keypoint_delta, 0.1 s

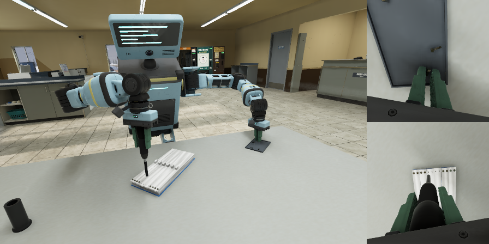R -155 272 571, -2 100 -5, -93 0 36, 34. L 423 456 968, 8 100 3, -52 2 85, 9. Base. Camera 474, -1 32 95, 100 4 0

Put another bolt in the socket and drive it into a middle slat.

R500499501469500511532500487 L509497506486501495491501487
